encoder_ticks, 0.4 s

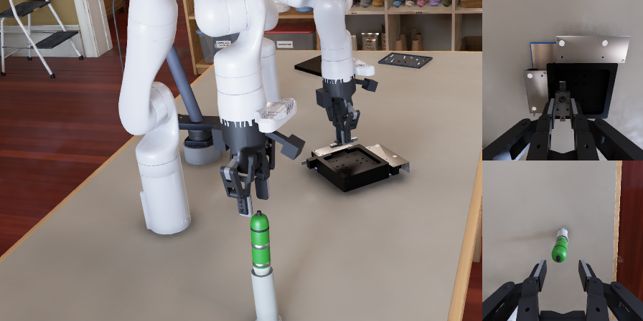R joints -21 20 27 91 -10 71 41, 392 -613 265, 0 0 -100, -17 -99 0, 50. L joints 86 54 70 97 -54 69 -47, 389 -32 106, 1 0 -100, 70 -71 1, 22. Camera 810 -1582 851, -36 82 -44, 93 35 -12
1810,2281,2359,3088,1937,2850,2509,50,3032,2666,2846,3148,1431,2835,1510,22

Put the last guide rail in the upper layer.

1809,2281,2359,3087,1936,2850,2509,50,3021,2684,2821,3162,1409,2806,1526,0
